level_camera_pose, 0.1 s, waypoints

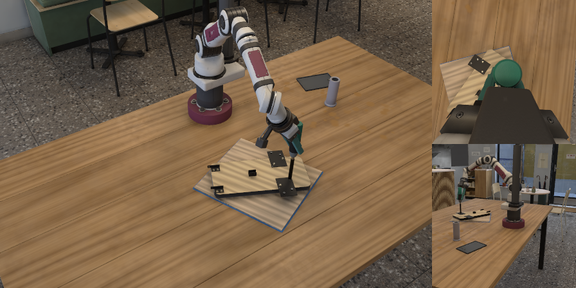R 230 879 1005, 39 87 29, 59 1 -81, 30. Camera 1045, 0 65 76, 100 0 0
R557720501539587529559501419030

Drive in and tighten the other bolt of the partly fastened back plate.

R557720502539587529559501419000
